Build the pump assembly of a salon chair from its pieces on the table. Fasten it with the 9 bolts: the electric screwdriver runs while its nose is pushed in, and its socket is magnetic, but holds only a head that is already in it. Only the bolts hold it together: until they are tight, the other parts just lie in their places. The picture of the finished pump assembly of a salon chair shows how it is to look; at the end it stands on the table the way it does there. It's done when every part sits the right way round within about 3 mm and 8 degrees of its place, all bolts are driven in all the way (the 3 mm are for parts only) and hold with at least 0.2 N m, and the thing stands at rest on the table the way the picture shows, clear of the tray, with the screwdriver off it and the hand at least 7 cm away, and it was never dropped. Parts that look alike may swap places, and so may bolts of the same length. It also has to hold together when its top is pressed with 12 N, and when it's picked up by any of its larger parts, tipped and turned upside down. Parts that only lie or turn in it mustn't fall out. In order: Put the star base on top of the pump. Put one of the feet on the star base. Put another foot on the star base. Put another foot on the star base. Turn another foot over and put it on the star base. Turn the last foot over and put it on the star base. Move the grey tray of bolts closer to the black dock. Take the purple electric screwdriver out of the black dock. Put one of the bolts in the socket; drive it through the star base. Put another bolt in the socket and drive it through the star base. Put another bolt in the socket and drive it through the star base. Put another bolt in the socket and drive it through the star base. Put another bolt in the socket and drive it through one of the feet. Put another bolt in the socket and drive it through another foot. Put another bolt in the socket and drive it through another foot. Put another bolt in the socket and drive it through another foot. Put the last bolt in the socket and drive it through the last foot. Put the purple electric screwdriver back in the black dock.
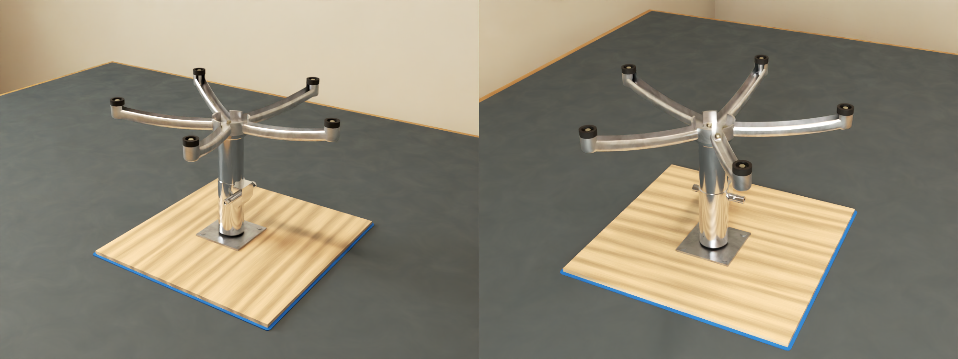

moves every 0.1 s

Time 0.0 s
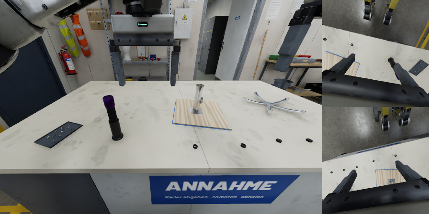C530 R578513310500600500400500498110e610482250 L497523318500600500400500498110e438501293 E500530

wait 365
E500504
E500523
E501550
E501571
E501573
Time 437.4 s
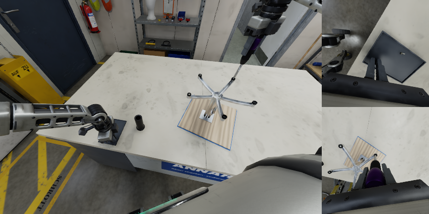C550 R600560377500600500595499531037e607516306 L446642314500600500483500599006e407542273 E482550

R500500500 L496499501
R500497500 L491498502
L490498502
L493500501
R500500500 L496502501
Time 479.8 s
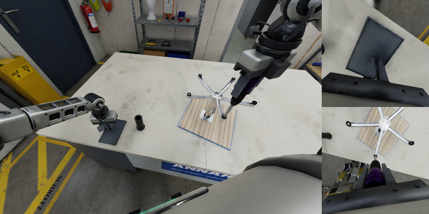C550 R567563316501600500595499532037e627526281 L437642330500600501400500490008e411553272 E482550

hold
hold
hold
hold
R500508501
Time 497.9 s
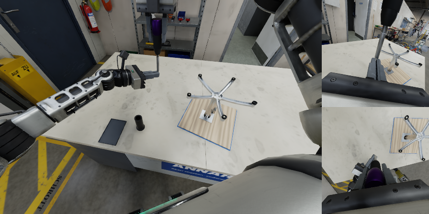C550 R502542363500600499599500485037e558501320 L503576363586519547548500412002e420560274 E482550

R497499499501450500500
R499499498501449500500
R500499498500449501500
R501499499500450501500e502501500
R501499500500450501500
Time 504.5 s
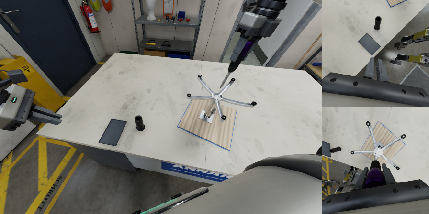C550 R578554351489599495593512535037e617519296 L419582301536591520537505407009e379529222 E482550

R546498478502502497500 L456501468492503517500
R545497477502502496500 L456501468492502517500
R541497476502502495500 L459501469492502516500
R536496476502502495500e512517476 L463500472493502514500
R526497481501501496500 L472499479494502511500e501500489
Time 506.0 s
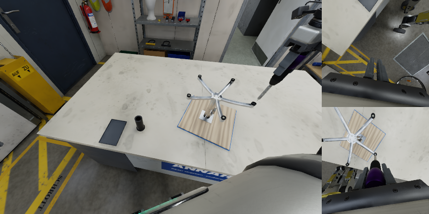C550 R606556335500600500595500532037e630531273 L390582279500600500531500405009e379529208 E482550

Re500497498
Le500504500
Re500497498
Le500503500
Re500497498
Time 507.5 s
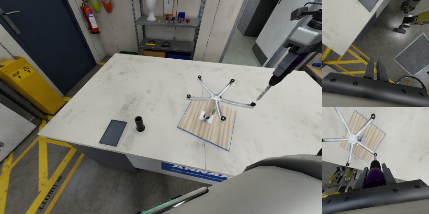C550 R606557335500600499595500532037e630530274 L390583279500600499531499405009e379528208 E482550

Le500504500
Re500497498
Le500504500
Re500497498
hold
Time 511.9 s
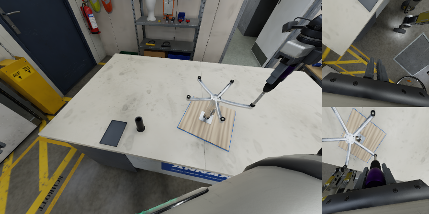C550 R606565335500600500595500532037e630532271 L390584279500600500531499405009e379529208 E482550

R500501500
R500501500
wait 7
R499501500
R498501500
R498501499
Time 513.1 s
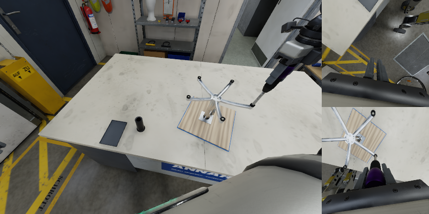C550 R606565335501600500595499532037e630532271 L390584279500600500531500405009e379529208 E482550

hold
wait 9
R500500500
hold
R501499500
hold
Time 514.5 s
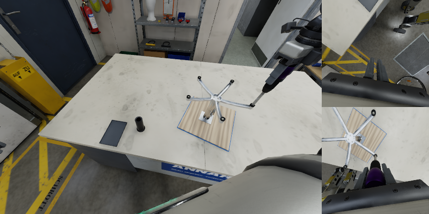C550 R606565335500600500595500532037e630532271 L390584279500600500531499405009e379529208 E482550

hold
hold
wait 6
R500501500
R500503500
R499505500
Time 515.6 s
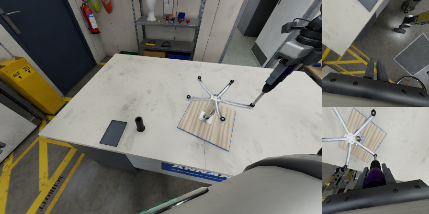C550 R606565335500600500595500532037e630532271 L390584279500600500531500405009e379529208 E482550

R500508500
R500508500
R500508500
hold
hold
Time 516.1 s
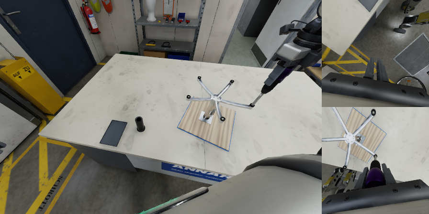C550 R606566335501600500595499532037e631532271 L391584279500600500531500405009e379529208 E482550

hold
hold
hold
R501508500
hold
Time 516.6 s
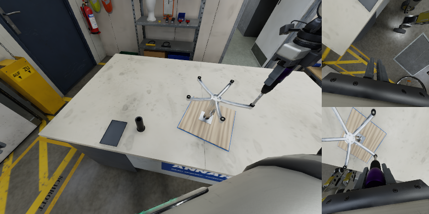C550 R606566335501600500595499532037e631532271 L391584279500600500531500405009e379529208 E482550

hold
hold
hold
hold
hold
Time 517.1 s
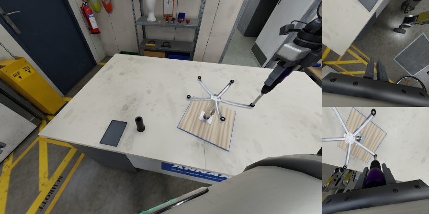C550 R606566335501600500595499532037e631532271 L390584279500600500531500405009e379529208 E482550

R500508500
hold
hold
hold
hold
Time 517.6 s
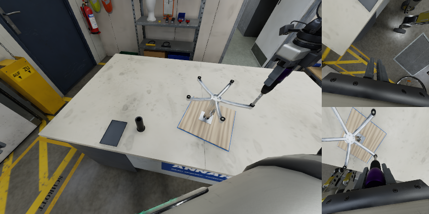C550 R606567335501600500595499532037e631532271 L390584279500600500531500405009e379529208 E482550

hold
hold
hold
hold
hold
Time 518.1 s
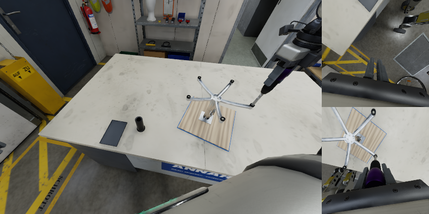C550 R606567335501600500595499532037e631532271 L390584279500600500531500405009e379529208 E482550

hold
hold
R501507500
hold
hold
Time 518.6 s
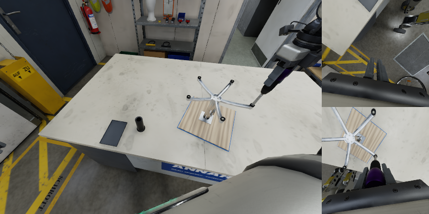C550 R606567335501600500595499532037e631533271 L390584279500600500531500405009e379529208 E482550

hold
hold
R501507500
hold
hold
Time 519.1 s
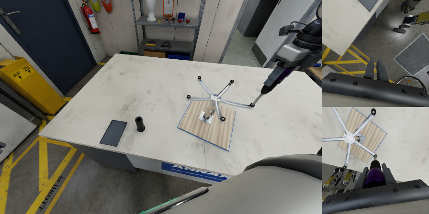C550 R606567335501600500595499532037e631533271 L390584279500600500531500405009e379529208 E482550

R500507500
hold
hold
R501507500
hold
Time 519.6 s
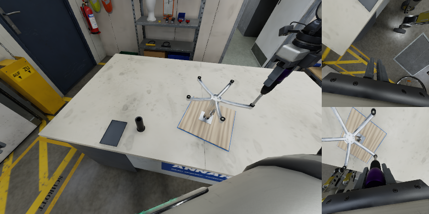C550 R606567335501600500595499532037e631533271 L390584279500600500531500405009e379529208 E482550

hold
hold
hold
hold
hold
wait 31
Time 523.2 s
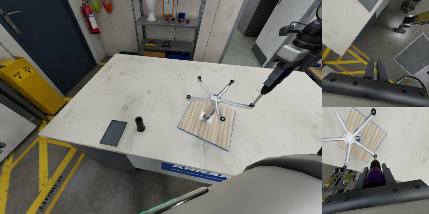C550 R606567335501600500595499532037e631533271 L390584279500600500531500405009e379529208 E482550

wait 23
R500504500
R500498500
R500491500
R500486500
R495478500
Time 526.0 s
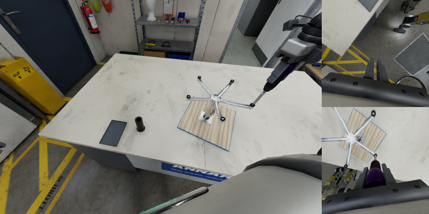C550 R606562335500600500595500531037e630532271 L390584279500600500531499405009e379529208 E482550

R487475500
R475479500
R461489500
R452497499
R450500499
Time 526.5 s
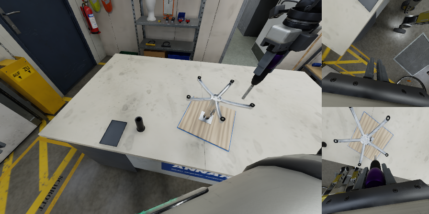C550 R587556334501600500595499532037e627527279 L390584279500600500531500405009e379529208 E482550

R450501499
R450501500e487483524
R450500501
R450500501
R451502500e478483526
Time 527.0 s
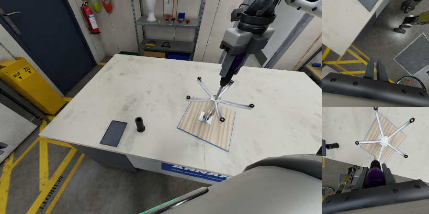C550 R559557334501600499595499532037e619519294 L390585279500600499531499405009e379529208 E482550

R451502500
R451501500
R451502500
R451503499
R451503500
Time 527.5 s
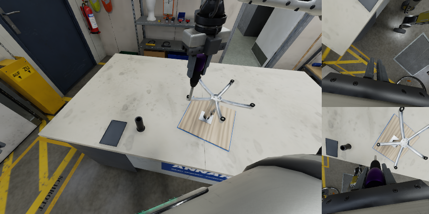C550 R532558334501600499595499532037e602510308 L390584279500600500531500405009e379529208 E482550

R451504500e461488521
R450505500
R451506500
R452508500
R452510500
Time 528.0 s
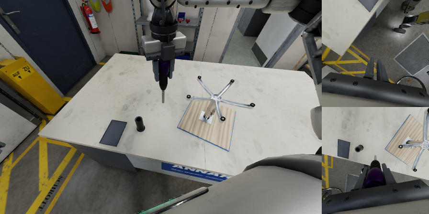C550 R505562333501600499595499532037e578506319 L390584279500600500531499405009e379529208 E482550

R452512500
R454515500
R456518501
R461523501
R468529500e468512502
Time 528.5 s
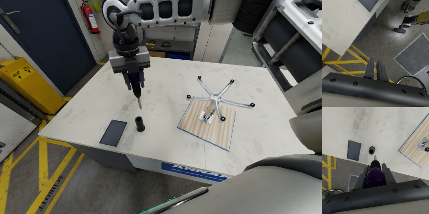C550 R481573333501600499595499531037e554510323 L390584279500600500531500405009e379529208 E482550

R479531500
R490530501
R498526501
R501519501 L500500500
R501511500
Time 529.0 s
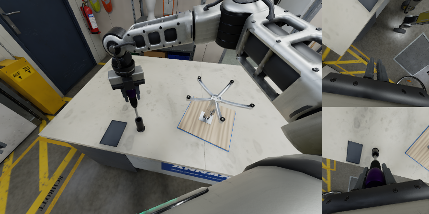C550 R477588333501600500595500531037e547518324 L390585279500600500531499405009e379529208 E482550

hold
R500500500
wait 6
R500501500
R500509500
R501518500
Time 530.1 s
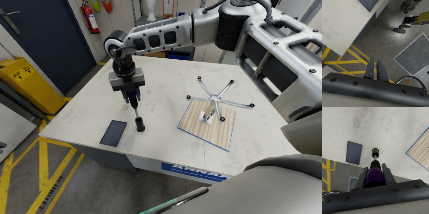C550 R477590333500600500595500532037e547520324 L390585279500600500531500405009e379529208 E482550

R501522500501500500500
R500523500
R500523499
R500523500
R500520501
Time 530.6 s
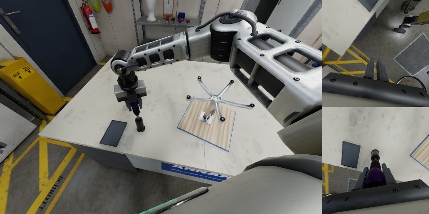C550 R477603333501600501595499532037e545526324 L390585279500600500531499405009e379529208 E482550

R500517500
R500515500
R500514500
R500514500
R500513499
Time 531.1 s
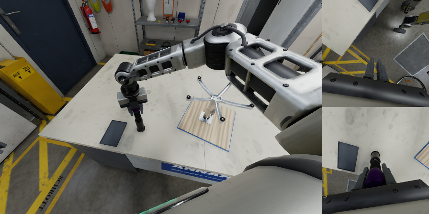C550 R477613333501600501595499532037e544532324 L390585279500600500531499405009e379529208 E482550

R500509500
R500507500500500500523
hold
hold
hold
hold
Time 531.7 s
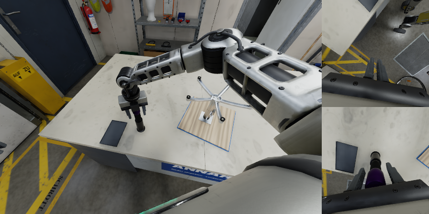C550 R477616333500600501595499532060e543534324 L390585279500600500531499405009e379529208 E482550

hold
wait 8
R500496500
R500486500
R500475500
R500465500
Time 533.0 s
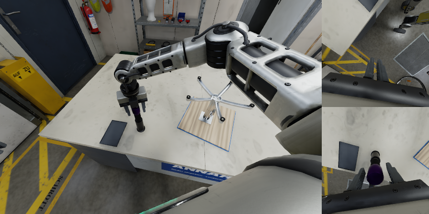C550 R477608333500600501595499532060e544530324 L390585279500600500531499405009e379529208 E482550

R500460500e505475500
R500461500
R500466500
R500472500
R500480500
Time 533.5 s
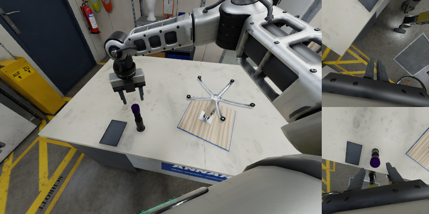C550 R477588333500600501595500532060e547518324 L390584279500600500531500405009e379529208 E482550

R500489500
R500495501
hold
hold
hold
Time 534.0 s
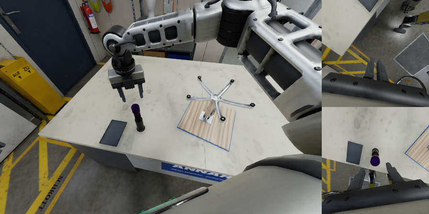C550 R477586333500600500595499532060e547517324 L390584279500600500531500405009e379529208 E482550

hold
hold
hold
hold
hold
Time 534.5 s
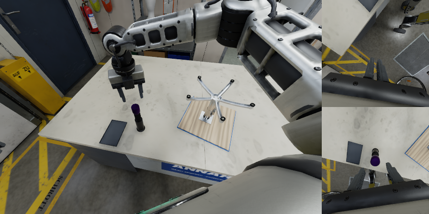C550 R477586333500600500595499532060e547517323 L390584279500600500531500405009e379529208 E482550

done
